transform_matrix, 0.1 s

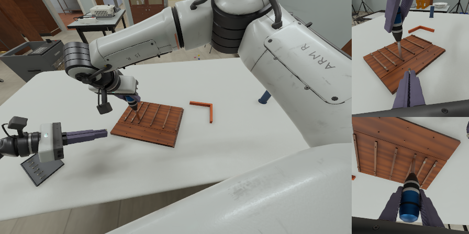R 563 17 159, 49 -21 -85, 38 92 0, 37. L 475 160 94, 23 -83 -50, -95 -31 8, 2. Base. Head -20 50. Camera 142 -26 493, 60 -22 -77, -34 -94 0
right matrix: -0.780 0.384 0.493 0.563 0.324 0.923 -0.206 0.017 -0.535 -0.001 -0.845 0.159; gripper: 0.037
left matrix: 0.225 -0.947 0.229 0.475 -0.455 -0.310 -0.835 0.160 0.862 0.084 -0.501 0.094; gripper: 0.002
base: 0.000 0.000 0.000
head: -0.348 0.874

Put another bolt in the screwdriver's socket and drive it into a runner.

right matrix: -0.781 0.384 0.492 0.563 0.326 0.923 -0.204 0.017 -0.533 0.001 -0.846 0.155; gripper: 0.027
left matrix: 0.154 -0.958 0.243 0.469 -0.336 -0.282 -0.899 0.117 0.929 0.057 -0.365 0.097; gripper: 0.000
